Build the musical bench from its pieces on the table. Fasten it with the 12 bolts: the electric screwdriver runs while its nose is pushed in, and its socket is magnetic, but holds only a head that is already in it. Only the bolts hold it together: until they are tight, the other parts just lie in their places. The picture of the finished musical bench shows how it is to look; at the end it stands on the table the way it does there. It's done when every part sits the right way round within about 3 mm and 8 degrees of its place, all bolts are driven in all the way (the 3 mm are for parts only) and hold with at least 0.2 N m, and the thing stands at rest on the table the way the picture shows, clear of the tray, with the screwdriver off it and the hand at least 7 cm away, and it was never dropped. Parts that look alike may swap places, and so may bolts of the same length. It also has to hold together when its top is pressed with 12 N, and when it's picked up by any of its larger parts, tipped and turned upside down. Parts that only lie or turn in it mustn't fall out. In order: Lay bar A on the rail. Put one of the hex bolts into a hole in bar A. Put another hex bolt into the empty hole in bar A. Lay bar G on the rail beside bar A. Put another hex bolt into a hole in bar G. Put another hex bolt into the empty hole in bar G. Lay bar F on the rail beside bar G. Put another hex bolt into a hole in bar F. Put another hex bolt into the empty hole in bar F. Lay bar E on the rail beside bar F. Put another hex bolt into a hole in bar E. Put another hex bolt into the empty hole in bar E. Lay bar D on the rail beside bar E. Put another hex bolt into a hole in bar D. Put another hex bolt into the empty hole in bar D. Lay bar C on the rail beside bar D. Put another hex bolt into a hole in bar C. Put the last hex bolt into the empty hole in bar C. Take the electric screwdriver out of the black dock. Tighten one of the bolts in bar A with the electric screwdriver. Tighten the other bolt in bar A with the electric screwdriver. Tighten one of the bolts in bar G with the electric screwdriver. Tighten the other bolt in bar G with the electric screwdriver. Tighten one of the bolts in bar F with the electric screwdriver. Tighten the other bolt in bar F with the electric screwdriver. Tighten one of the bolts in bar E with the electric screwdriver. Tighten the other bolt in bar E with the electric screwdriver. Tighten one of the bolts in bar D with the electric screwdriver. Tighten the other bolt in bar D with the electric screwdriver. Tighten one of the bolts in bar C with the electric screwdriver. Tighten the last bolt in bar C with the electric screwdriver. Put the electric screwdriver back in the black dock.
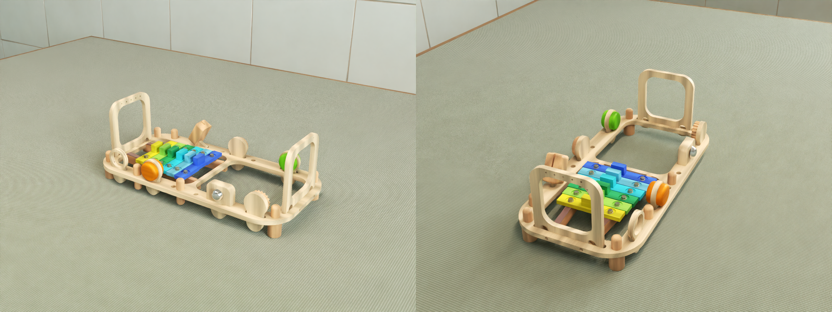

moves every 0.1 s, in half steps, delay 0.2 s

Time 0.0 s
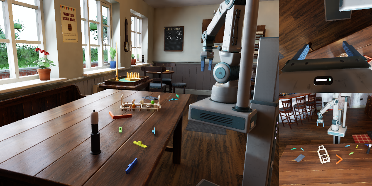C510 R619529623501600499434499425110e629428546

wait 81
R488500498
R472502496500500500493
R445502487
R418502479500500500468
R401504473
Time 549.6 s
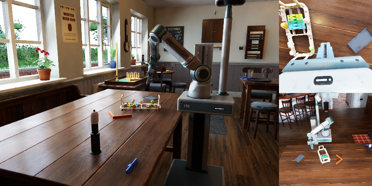C510 R518563691473596502505499600006e533466611

hold
hold
hold
hold
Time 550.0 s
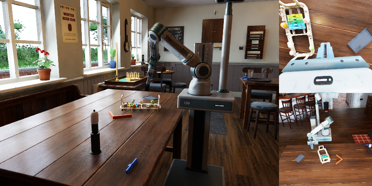C510 R518563691473596502505499600006e531463612

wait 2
B501500500
B508500500
B520500500
B535500500
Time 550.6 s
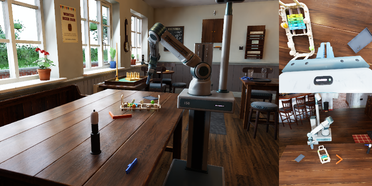C510 R518563690473596502505499600006e531463611

B548500501
B557500501
R499500497 B561500501
B560500501
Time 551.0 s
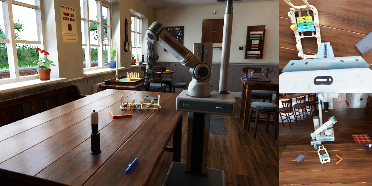C510 R511563672473596502505499600006e525463593

B556500500
B549500500
B538500500
B524500500
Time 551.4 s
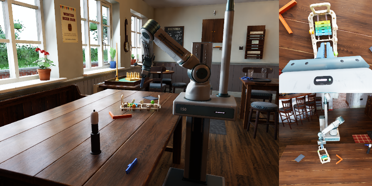C510 R503563649473596502505499600006e517463571

hold
hold
hold
hold
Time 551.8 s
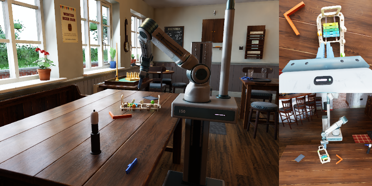C510 R501563643473596502505499600006e514463564

hold
hold
hold
hold
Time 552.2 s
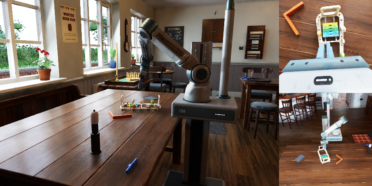C510 R501563644473596502505499600006e514463565

hold
R502500501
R500500500
hold
R500504500
R503516499499500502500
R501534498500500506500
R499556497501500513500
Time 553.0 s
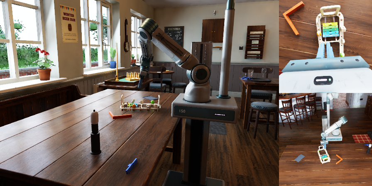C510 R501564644473596502505499600006e514463565

R497570497502500518500
R496574499501500520500e485528544
R496566499502500518500
R499554497501500513500
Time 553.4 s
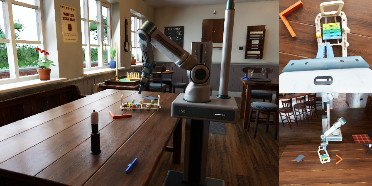C510 R500578643462592502505500600006e512468573

R501540498501500509500
R501526498500500506500
R498512499
hold
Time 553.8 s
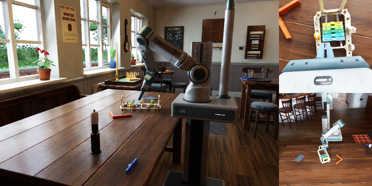C510 R500587643456590503505499600006e510472578

R500500500
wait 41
R500502500
R497506501
R492510503
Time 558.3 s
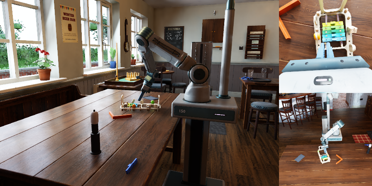C510 R500588643455589503505499600006e510473579

R486518503
R484524502
R487524501
R491520501
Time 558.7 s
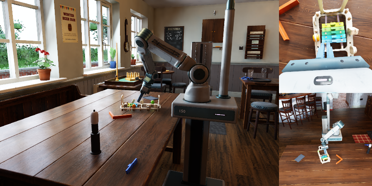C510 R498591643455589503505500600006e509475580

R495514502
R499508502
R502506501
R503506499
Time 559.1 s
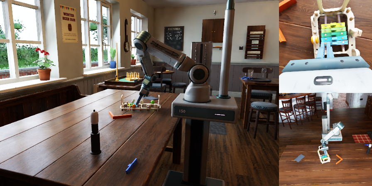C510 R496595644455589503505499600006e507479581

R500506500
R500506500
R500506500
hold
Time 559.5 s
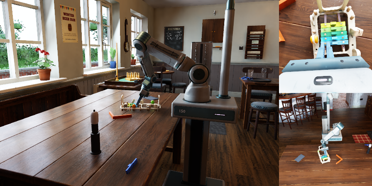C510 R496596644455589503505500600006e506480582

hold
R502500501
R501500503
hold
R498500499
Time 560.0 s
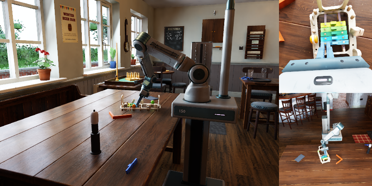C510 R496597644455589503505500600006e506481582

R497500497
R500500496
R501500496
R503500499
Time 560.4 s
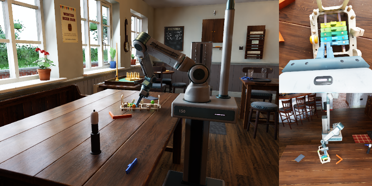C510 R496597644455589503505500600006e506481582

R504500501
R501502503
hold
hold
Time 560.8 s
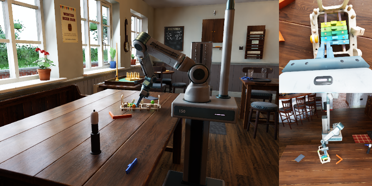C510 R497597644455589503505500600006e506480582

R499504497
hold
hold
hold
hold
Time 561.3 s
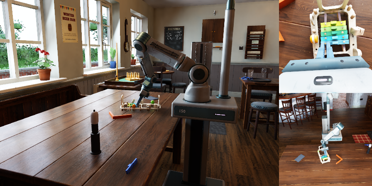C510 R497597644455589503505499600006e506481582

hold
hold
hold
hold
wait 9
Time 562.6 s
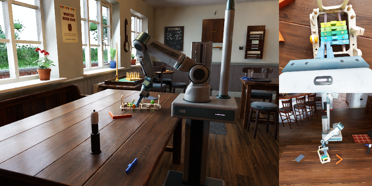C510 R497597644455589503505499600006e506481582

hold
hold
hold
hold
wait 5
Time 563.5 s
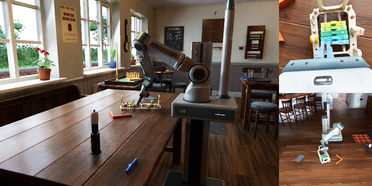C510 R497597644455589503505499600006e506481582

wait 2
R498502499
R498500499
R498498499
R497496501
R499496502
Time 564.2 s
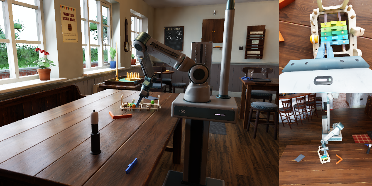C510 R496597644455589503505499600006e506481582

hold
R503502499
R503504499
hold
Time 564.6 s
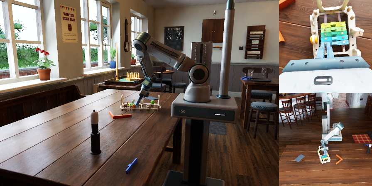C510 R496596644455589503505499600006e506480582

hold
R498500499
R495500502
R496502505
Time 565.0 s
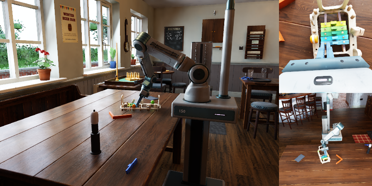C510 R496597644455589503505500600006e506480582

R502502505
hold
R506502500
R503502497
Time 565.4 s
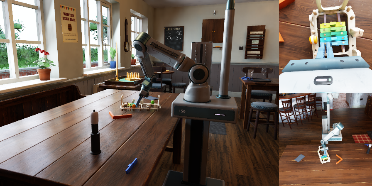C510 R496597645455589503505500600006e506481583

R501504496
hold
R499506497
R499506497
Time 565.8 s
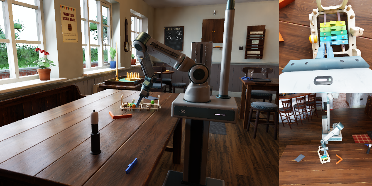C510 R496597644454589503505499600006e506481583

hold
R499506497
hold
hold
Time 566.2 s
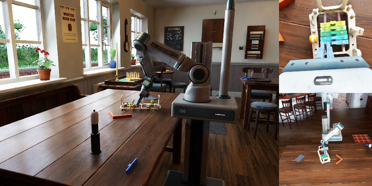C510 R496597644454589503505499600006e506481583

hold
hold
hold
hold
